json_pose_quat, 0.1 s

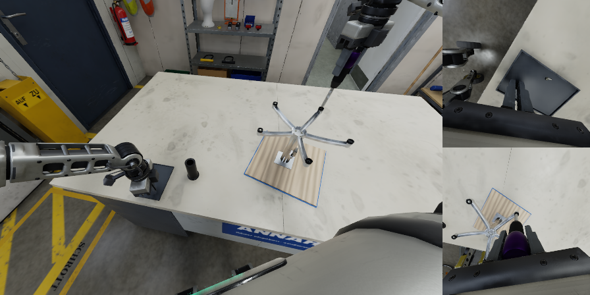R 475 -539 347, 0 0 -100, -1 -100 0, 37. L 439 138 17, 0 0 -100, 99 -16 0, 6. Base. Head -18 50. Camera 113 -24 572, 61 -20 -77, -31 -95 0
{"right": {"position": [0.475, -0.539, 0.347], "rotation": [0.001, 1.000, -0.003, 0.002], "gripper": 0.037}, "left": {"position": [0.439, 0.138, 0.017], "rotation": [0.000, 0.760, 0.650, 0.001], "gripper": 0.006}, "base": [0.000, 0.000, 0.000], "head": [-0.313, 0.873]}

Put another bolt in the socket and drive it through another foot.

{"right": {"position": [0.475, -0.539, 0.346], "rotation": [0.002, 1.000, -0.003, 0.003], "gripper": 0.027}, "left": {"position": [0.440, 0.139, 0.015], "gripper": 0.000}}
